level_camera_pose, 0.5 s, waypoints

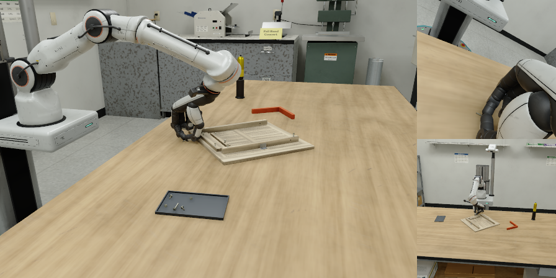R -78 409 1107, -3 100 2, -74 -3 67, 0, tips 24 58 154, 27 74 156, 9 62 99, -14 57 88, -30 57 79. Base. Camera 1167, 0 34 94, 100 1 0
R481602527497600502426497567000t500500500i500500500m500500500r500500500l500500500 B500500500

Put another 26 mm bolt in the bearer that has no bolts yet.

R481600527497600502426497567000t500502499i500498499m500501493r499503494l500502495
